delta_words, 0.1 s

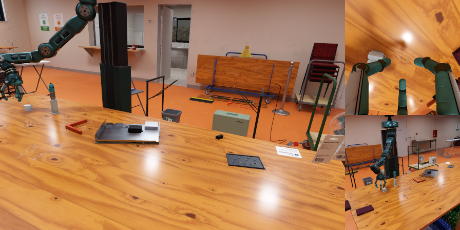R -1003 408 1341, -16 99 -1, -95 -15 27, 62, tips 0 -39 153, 34 20 153, -34 20 152. Base. Camera 494, 2 34 94, 100 -5 0

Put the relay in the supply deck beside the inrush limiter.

R right 9 down 1 away 2 tipnear 1 cw 17 tipright 3 open 1t500500500i500500500m500500500 B500500500
